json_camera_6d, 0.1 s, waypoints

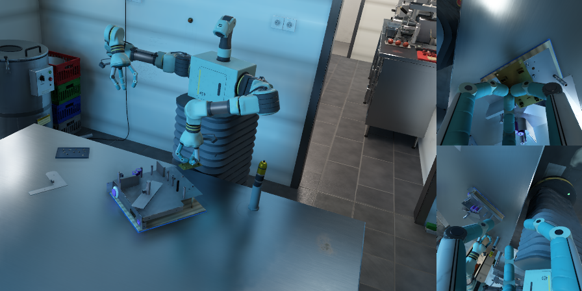R -426 -272 1934, 19 98 10, 62 -19 76, 59, tips 0 -38 146, 32 19 146, -33 19 146. L -119 70 1751, -12 88 46, 55 45 -71, 6, tips 0 11 132, 9 -5 132, -9 -6 132. Base. Camera 1025, 11 -88 -46
{"right": {"position": [-0.426, -0.272, 1.934], "rotation": [-0.759, 0.082, 0.646, 0.624, -0.192, 0.758], "gripper": 0.059, "thumb": [0.000, -0.038, 0.146], "index": [0.032, 0.019, 0.146], "middle": [-0.033, 0.019, 0.146]}, "left": {"position": [-0.119, 0.070, 1.751], "rotation": [0.829, -0.164, 0.535, 0.546, 0.445, -0.710], "gripper": 0.006, "thumb": [0.000, 0.011, 0.132], "index": [0.009, -0.005, 0.132], "middle": [-0.009, -0.006, 0.132]}, "base": [0.000, 0.000, 0.000]}

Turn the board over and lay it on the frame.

{"right": {"position": [-0.427, -0.272, 1.934], "rotation": [-0.759, 0.084, 0.646, 0.624, -0.193, 0.758], "gripper": 0.060, "thumb": [0.000, -0.038, 0.146], "index": [0.033, 0.019, 0.146], "middle": [-0.033, 0.019, 0.146]}, "left": {"position": [-0.120, 0.070, 1.752], "rotation": [0.829, -0.167, 0.534, 0.546, 0.442, -0.711], "gripper": 0.000, "thumb": [0.000, 0.007, 0.128], "index": [0.002, -0.003, 0.127], "middle": [-0.003, -0.003, 0.128]}, "base": [-0.010, 0.035, -0.001]}
